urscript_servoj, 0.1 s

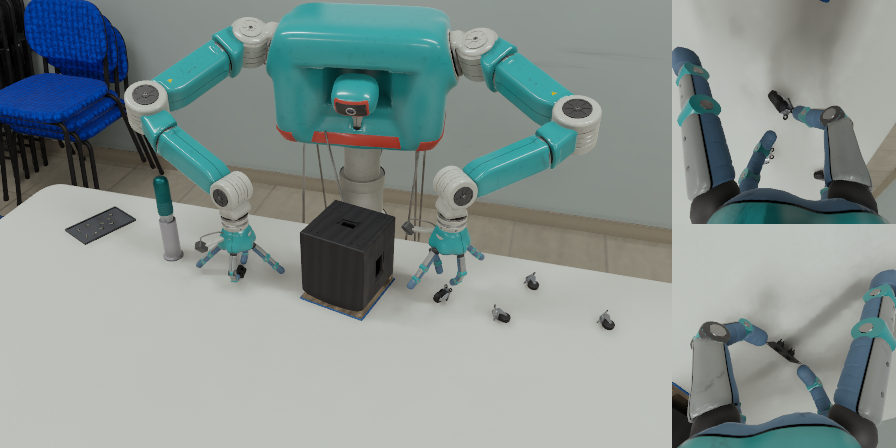R joints 65 49 -86 98 -107 67 63, 432 -216 767, 1 0 -100, -100 -5 -1, 47, tips 0 -31 111, 96 0 109, 0 30 111, -96 0 109. L joints 64 56 -76 103 -103 76 -77, 441 250 828, 0 0 -100, -74 -67 0, 30, tips 0 22 123, 95 0 110, 0 -21 123, -95 0 110. Torso joints 446. Base. Camera 1586 237 1693, -82 -16 -55, -19 98 -1
servoj([1.1393, 0.8482, -1.5065, 1.7150, -1.8609, 1.1751, 1.0990]) # right
rq_move(159) # right
set_thumb([0.000, -0.031, 0.111]) # right
set_index([0.096, 0.000, 0.109]) # right
set_middle([0.000, 0.030, 0.111]) # right
set_ring([-0.096, 0.000, 0.109]) # right
servoj([1.1234, 0.9813, -1.3316, 1.7963, -1.7895, 1.3230, -1.3508]) # left
rq_move(195) # left
set_thumb([0.000, 0.022, 0.123]) # left
set_index([0.095, 0.000, 0.110]) # left
set_middle([0.000, -0.021, 0.123]) # left
set_ring([-0.095, 0.000, 0.110]) # left
set_torso([0.446])
set_base([0.000, 0.000, 0.0000])

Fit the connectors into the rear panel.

rq_move(172) # right
set_thumb([0.000, -0.027, 0.111]) # right
set_middle([0.000, 0.025, 0.111]) # right
rq_move(194) # left
set_thumb([0.000, 0.021, 0.123]) # left
set_index([0.097, 0.000, 0.108]) # left
set_ring([-0.097, 0.000, 0.108]) # left
set_base([0.000, 0.000, -0.0004])
